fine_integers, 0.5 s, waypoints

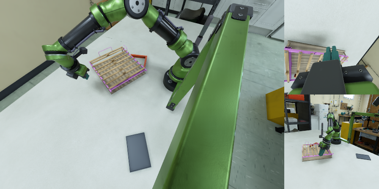R 466 297 100, 26 -21 -94, 95 24 21, 6. Camera 12 444 528, 23 -41 -88, -87 -49 0
46584,29746,10044,17585,21871,-8,618

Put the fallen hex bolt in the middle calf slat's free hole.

49084,23352,8038,18348,21145,-3707,382
